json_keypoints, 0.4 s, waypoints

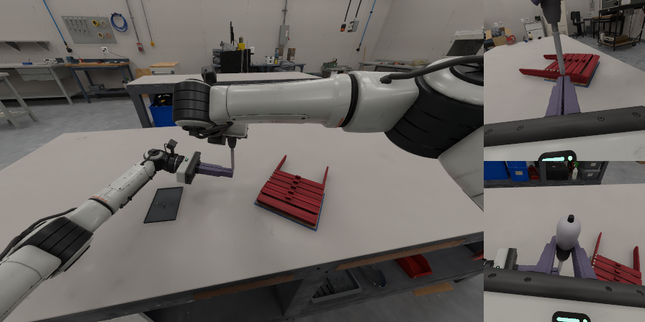R 612 47 230, 82 -14 -56, -17 -99 0, 29. L 601 61 85, 1 -98 -19, -100 -1 0, 2. Base. Camera 158 3 449, 82 3 -57, 4 -100 0
{"right": {"points": [514.7, 63.7, 297.7, 616.7, 71.5, 230.3, 608.3, 22.8, 230.1]}, "left": {"points": [599.7, 178.9, 108.8, 589.9, 61.1, 85.5, 611.4, 61.3, 85.5]}, "base": [0.0, 0.0, 0.000]}

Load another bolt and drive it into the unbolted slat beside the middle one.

{"right": {"points": [512.6, 64.0, 297.5, 613.8, 67.0, 230.1, 607.1, 28.0, 230.0]}, "left": {"points": [599.3, 179.3, 109.4, 590.1, 61.3, 86.9, 610.1, 61.5, 86.8]}, "base": [0.0, 0.1, 0.000]}
